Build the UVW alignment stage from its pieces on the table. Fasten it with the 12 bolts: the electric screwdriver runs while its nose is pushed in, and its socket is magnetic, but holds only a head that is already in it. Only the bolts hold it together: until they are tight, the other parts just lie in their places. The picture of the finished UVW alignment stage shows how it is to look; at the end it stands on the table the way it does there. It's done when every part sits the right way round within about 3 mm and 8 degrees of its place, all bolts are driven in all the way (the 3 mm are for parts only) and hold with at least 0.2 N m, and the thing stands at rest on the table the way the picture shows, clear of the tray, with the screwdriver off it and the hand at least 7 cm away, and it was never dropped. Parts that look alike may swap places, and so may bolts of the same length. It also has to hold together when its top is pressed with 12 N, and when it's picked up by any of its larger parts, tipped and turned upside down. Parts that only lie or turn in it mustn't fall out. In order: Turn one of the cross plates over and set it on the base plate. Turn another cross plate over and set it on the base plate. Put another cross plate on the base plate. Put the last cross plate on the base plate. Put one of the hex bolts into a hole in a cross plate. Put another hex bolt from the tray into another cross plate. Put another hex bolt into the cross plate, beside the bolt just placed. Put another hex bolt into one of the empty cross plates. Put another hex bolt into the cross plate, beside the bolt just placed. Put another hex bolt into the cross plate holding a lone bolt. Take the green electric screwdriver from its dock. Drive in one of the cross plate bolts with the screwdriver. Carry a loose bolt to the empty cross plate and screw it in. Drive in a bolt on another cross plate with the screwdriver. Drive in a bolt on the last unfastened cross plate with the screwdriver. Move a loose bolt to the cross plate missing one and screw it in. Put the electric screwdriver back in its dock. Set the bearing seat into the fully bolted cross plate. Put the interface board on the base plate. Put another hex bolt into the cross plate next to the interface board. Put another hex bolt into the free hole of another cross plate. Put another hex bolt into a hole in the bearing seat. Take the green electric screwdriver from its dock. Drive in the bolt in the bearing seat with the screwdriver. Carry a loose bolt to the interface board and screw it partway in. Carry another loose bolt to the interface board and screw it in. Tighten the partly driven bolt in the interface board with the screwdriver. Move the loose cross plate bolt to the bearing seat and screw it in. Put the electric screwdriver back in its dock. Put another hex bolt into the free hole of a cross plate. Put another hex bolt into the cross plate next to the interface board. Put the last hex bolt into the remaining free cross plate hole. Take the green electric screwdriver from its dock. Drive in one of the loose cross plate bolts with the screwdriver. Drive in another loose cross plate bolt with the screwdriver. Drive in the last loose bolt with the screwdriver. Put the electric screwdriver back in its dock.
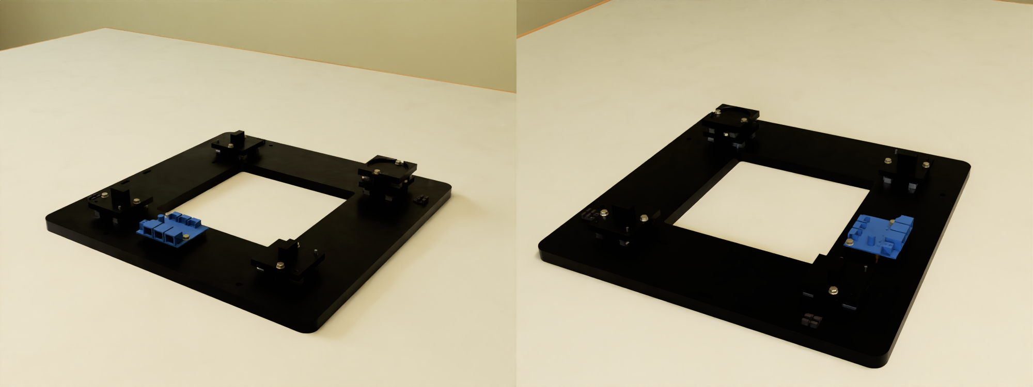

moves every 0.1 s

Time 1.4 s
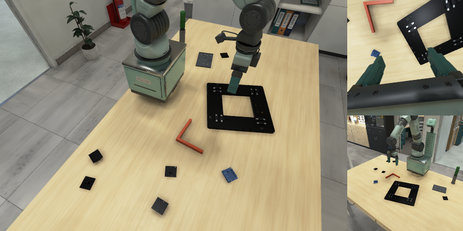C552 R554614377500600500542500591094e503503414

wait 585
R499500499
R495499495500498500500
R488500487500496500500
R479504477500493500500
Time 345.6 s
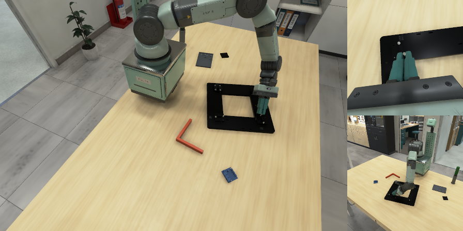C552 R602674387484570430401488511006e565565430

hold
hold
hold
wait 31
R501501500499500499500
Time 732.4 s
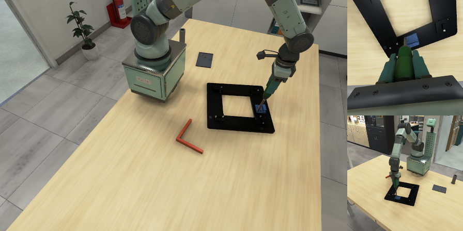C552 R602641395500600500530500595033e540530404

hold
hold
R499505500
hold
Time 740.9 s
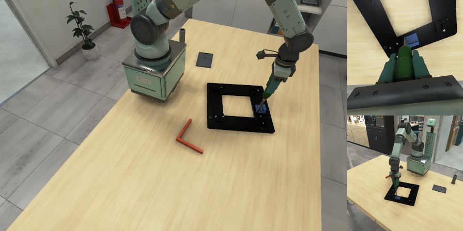C552 R602641395500600501530499595033e540529404

hold
hold
hold
hold
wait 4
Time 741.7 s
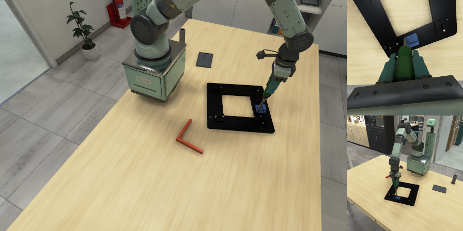C552 R602641395500600501530499595033e540529404

R499497500
R500489500
R501481493500503501500
R504479480500510501500
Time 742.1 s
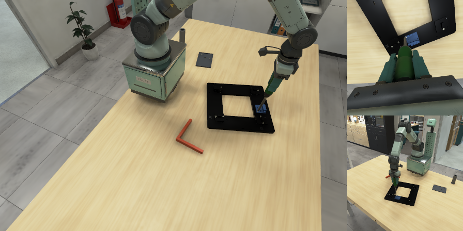C552 R602636393499600500533500594033e539528405

R504487473500514500500e496501489
R504498480500511500500
R502504490500506500500
hold
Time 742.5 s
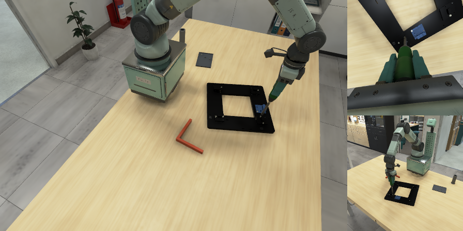C552 R603635386499600501546500589033e538529401

hold
R500499500
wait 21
R499500500500491499500
R498500500500477499500
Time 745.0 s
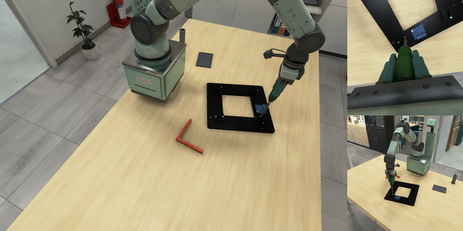C552 R603635386500600500537500593033e538529401

R498501499500469500500
R499502500500466501500
R500504500500476500500
R501505500500493500500
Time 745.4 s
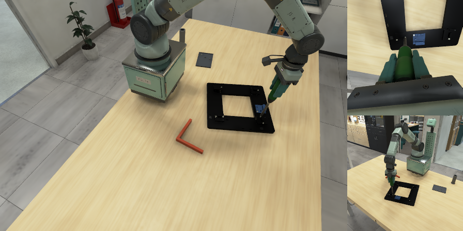C552 R602637386500600500499500600033e537530397

R500504500500502500500
R500503500
hold
R500500499500499500500
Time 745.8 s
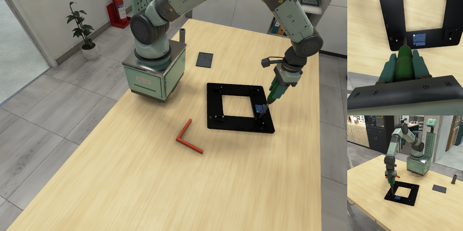C552 R602638386499600501502499600033e538531397

R501500500499497500500
R501500501499496499500
R500500501499495499500
R499500500500495499500
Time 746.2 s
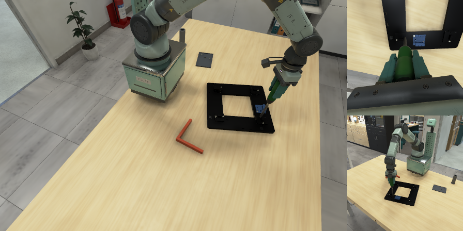C552 R602638386499600500495500600033e538531397

R499500499500495500500
R499500498500496500500
R500500498499493500500
R501500499499489500500
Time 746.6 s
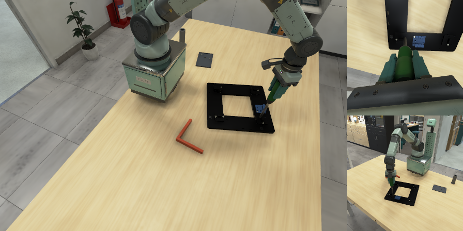C552 R602638386499600500486499599033e537531396

R501500500499482500500
R500500499499474500500
R500500499499477499500
R500500499500489499500
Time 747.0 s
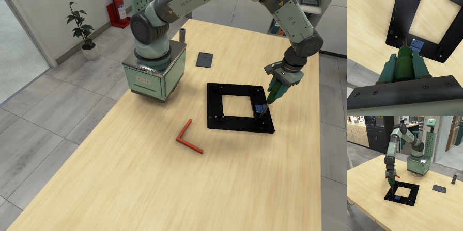C552 R602638386500600500457500590033e536532393

hold
R501500500499500500500
hold
hold
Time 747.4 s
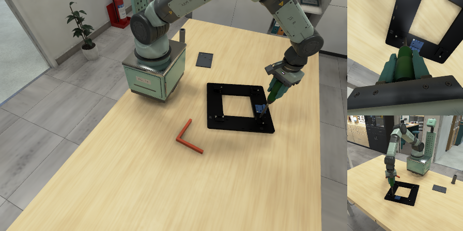C552 R602638386499600500456499590033e536532393

R500500499
hold
hold
hold
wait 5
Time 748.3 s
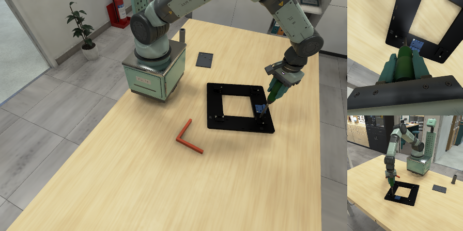C552 R602638386499600500456499590033e536532393

hold
hold
hold
hold
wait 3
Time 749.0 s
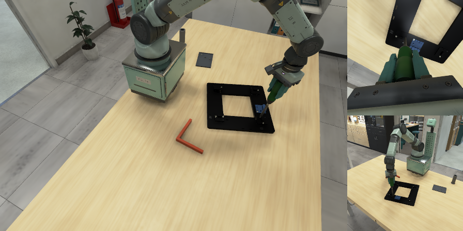C552 R602638386499600500456499590033e536532393

hold
hold
hold
hold
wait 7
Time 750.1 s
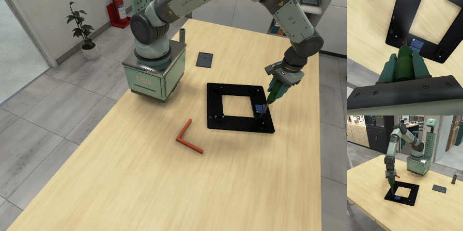C552 R602638386499600500456499590033e536532393

hold
hold
hold
hold
hold
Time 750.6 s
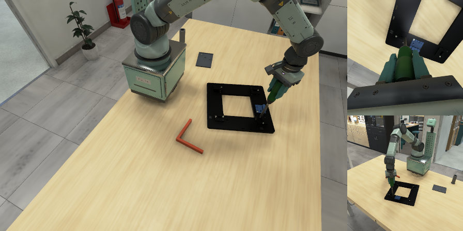C552 R602638386499600500456499590033e536532393

hold
hold
hold
hold
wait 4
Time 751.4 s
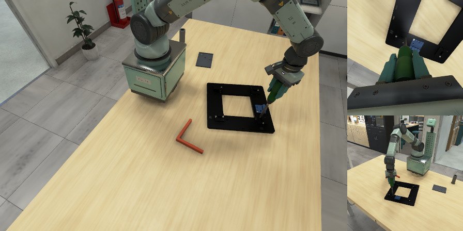C552 R602638386499600500456499590033e536532393

hold
hold
hold
hold
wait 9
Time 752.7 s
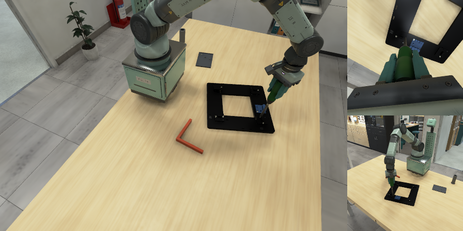C552 R602638386499600500456499590033e536532393

hold
hold
hold
hold
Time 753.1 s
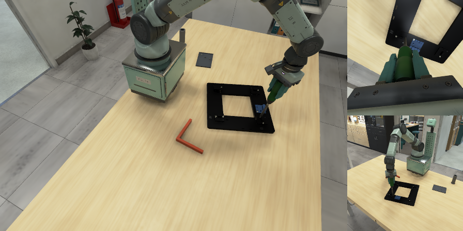C552 R602638386499600500456499590033e536532393

hold
hold
hold
hold
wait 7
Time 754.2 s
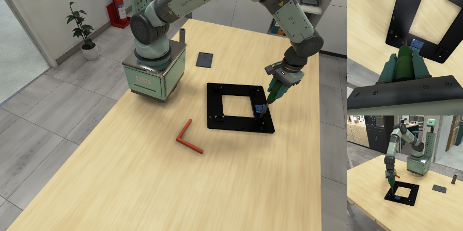C552 R602638386499600500456499590033e536532393

hold
hold
hold
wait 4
R500496499
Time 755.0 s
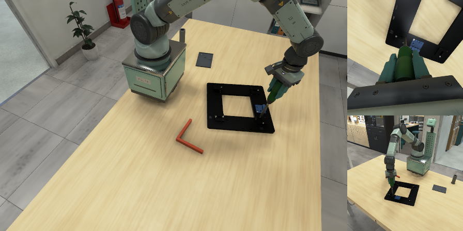C552 R602638386499600500456499590033e536532393

R500490500
R503484508499499500500
R507482520499497500500
R511487531500495500500
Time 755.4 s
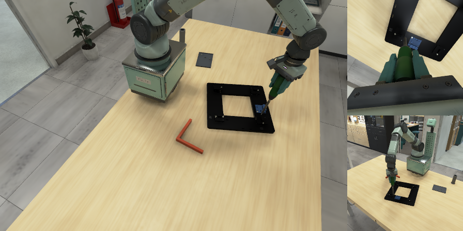C552 R604633389499600499454500589033e536530396

R513494536501493500500
R511502536501493500500
R509507531500494500500
R506508519
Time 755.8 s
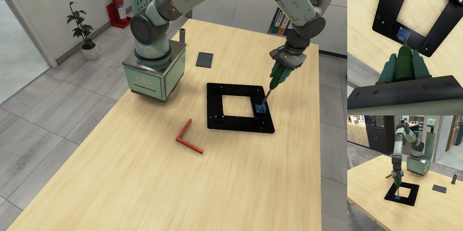C552 R609633403499600500446500584033e540531402

R503508508
R500506500
hold
hold
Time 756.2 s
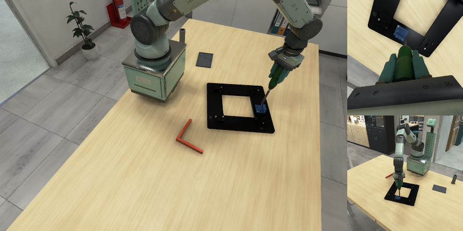C552 R609636405499600500446500584033e542532402

hold
hold
hold
hold
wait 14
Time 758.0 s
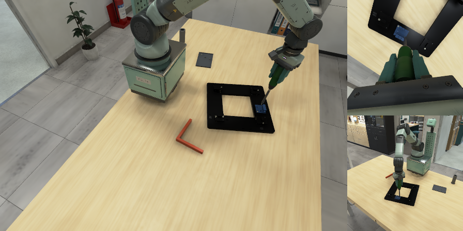C552 R609636405499600500446500584033e542532402

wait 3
R500500500
R501502500
R501503499
R500502499
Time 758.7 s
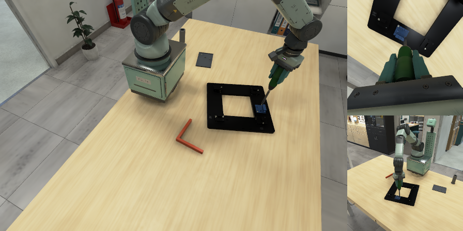C552 R610637405499600500446500584033e542533402

R500501499
hold
R500500500
hold
hold
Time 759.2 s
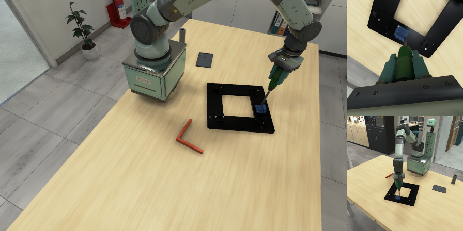C552 R610637405499600500446500584033e542533402

hold
hold
hold
hold
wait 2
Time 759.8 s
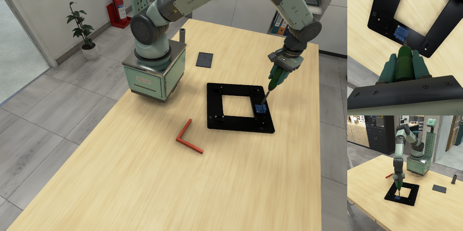C552 R610637405499600500446500584033e542533402

hold
hold
hold
hold
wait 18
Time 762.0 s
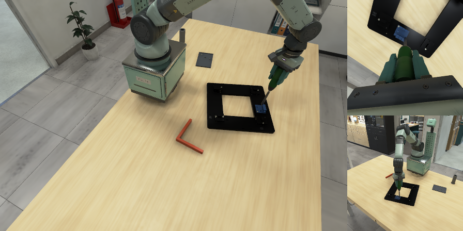C552 R610637405499600500446500584033e542533402

hold
hold
hold
hold
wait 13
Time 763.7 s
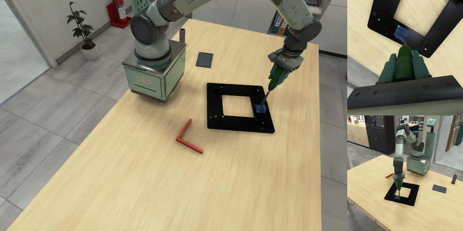C552 R610637405499600500446500584033e542533402

hold
hold
hold
hold
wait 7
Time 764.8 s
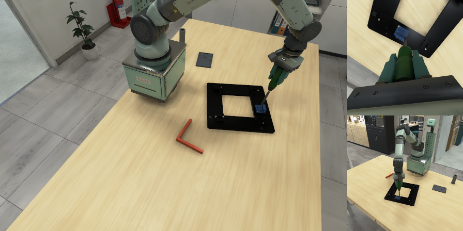C552 R610637405499600500446500584033e542533402

hold
hold
hold
hold
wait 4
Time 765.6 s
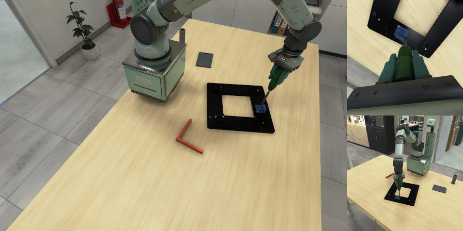C552 R610637405499600500446500584033e542533402

hold
hold
R500499501
R499500501
R499501500
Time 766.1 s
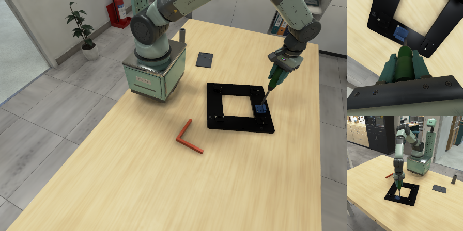C552 R609638405499600500446500584033e542533402

R500502500
hold
hold
hold
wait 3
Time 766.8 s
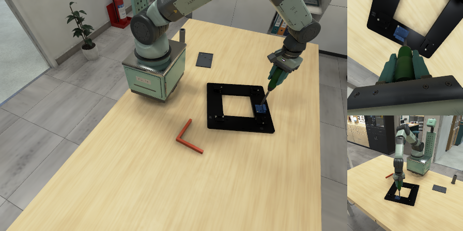C552 R609638405499600500446500584033e543533402

hold
hold
hold
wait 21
R500500500
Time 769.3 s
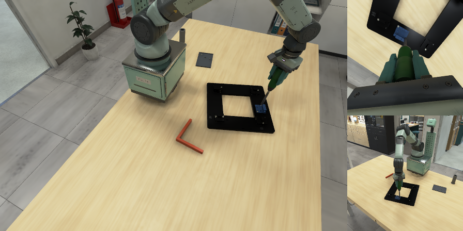C552 R609638405499600500446500584033e543533402

R499501500
hold
hold
hold
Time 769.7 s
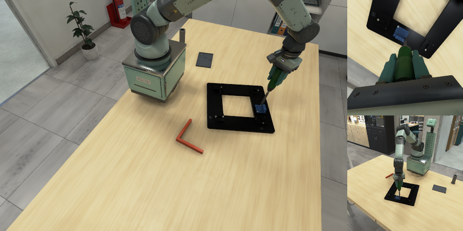C552 R609639405500600500446500584033e543533402

hold
hold
R500500500
hold
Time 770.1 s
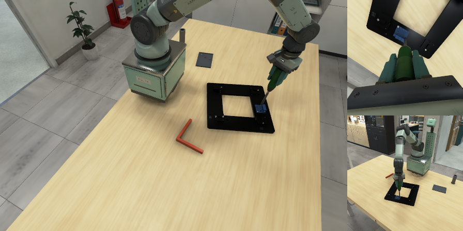C552 R609639405500600500446500584033e543533402

hold
hold
hold
hold
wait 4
